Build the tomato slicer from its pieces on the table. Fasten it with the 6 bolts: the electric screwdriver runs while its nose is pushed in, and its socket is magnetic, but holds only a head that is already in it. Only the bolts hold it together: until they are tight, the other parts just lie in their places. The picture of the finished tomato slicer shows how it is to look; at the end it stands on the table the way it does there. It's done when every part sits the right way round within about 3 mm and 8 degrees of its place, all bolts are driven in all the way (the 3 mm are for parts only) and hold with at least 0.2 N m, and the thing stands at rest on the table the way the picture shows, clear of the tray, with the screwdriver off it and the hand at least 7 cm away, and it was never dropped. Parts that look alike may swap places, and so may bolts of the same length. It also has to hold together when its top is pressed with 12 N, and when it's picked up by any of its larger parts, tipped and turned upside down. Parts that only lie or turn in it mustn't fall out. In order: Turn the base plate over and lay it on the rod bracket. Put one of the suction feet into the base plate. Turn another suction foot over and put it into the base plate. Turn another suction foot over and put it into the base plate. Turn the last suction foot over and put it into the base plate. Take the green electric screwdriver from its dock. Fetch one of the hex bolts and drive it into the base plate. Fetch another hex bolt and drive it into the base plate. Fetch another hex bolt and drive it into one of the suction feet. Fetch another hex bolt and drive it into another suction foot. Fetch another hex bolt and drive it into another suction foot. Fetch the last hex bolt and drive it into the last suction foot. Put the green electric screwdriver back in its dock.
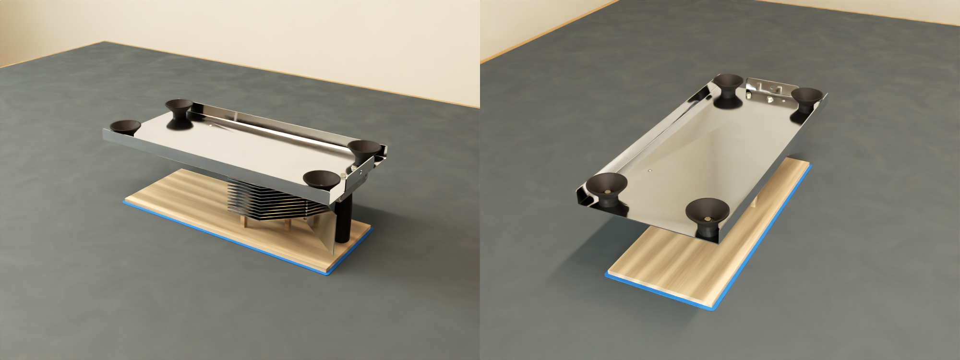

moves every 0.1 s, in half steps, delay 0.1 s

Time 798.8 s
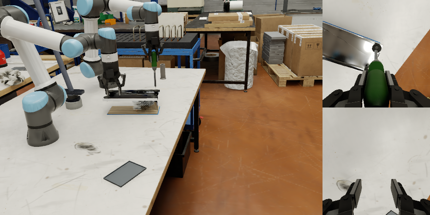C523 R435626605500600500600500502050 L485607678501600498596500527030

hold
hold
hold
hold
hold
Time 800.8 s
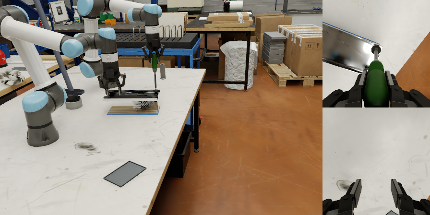C523 R435626605500600500600500502050 L485608678501600499596500527030

L500506500
L500510500
L500510500
L500510500
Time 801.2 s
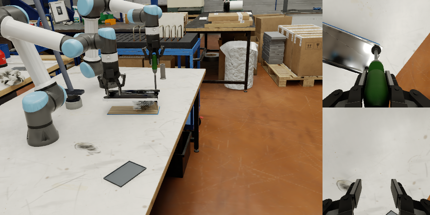C523 R435626605500600500600500502050 L485609678501600499596500527030

L500508500
L500506500
L501504502
L501502502
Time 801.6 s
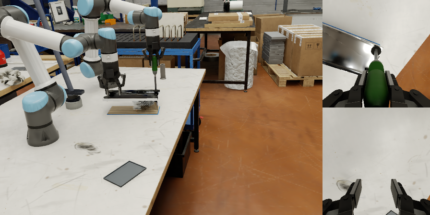C523 R435626605500600500600500502050 L485611678501600499596500527030

L500502500
hold
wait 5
L502500499
L502502499
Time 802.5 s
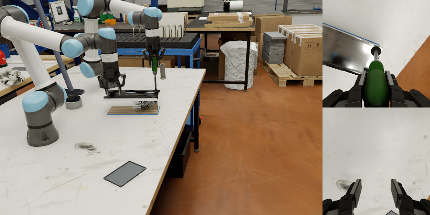C523 R435626605500600500600500502050 L485612678501600499596500527030

L502504499
L500504500
L500504500
hold
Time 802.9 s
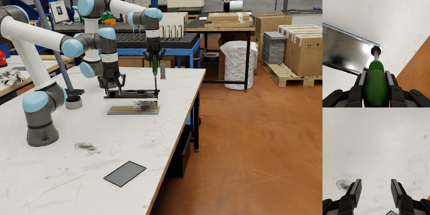C523 R435626605500600500600500502050 L485613678501600499596500527030

L500500500
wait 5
L500502500
hold
L502502501
hold
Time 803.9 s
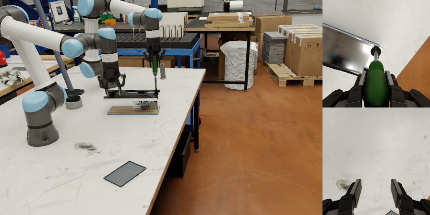C523 R435626605500600500600500502050 L485613678501600498596500527030

L503502503
L502502501
hold
hold
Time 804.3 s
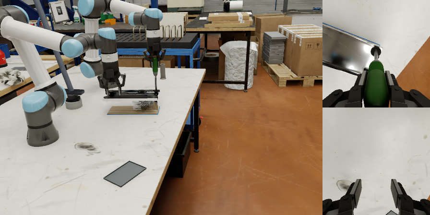C523 R435626605500600500600500502050 L485613678500600498596501527030

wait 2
L500504500
L498508499
hold
L498506501
L500508500
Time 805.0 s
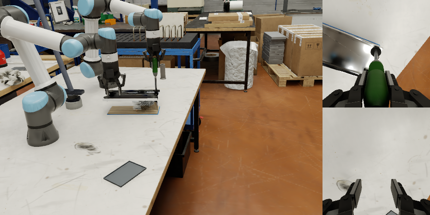C523 R435626605500600500600500502050 L485614678501600498596500527030

hold
L500508500
hold
hold
